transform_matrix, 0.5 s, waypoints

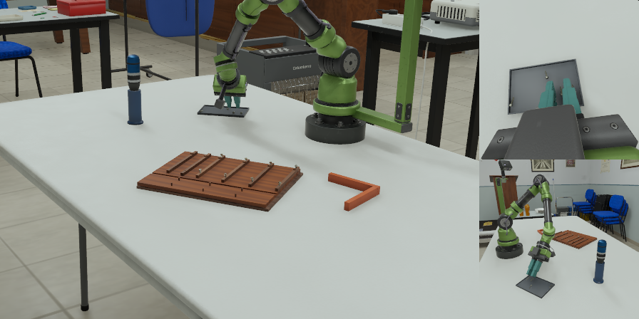R 119 -331 40, -50 -50 -71, -71 70 0, 16. Camera 1341 1396 598, -55 -76 -33, -81 58 2
matrix: -0.498 -0.712 -0.495 0.119 -0.504 0.702 -0.503 -0.331 0.706 -0.001 -0.708 0.040; gripper: 0.016

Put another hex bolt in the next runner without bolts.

matrix: -0.498 -0.712 -0.495 0.120 -0.504 0.702 -0.503 -0.332 0.705 -0.001 -0.709 0.023; gripper: 0.012
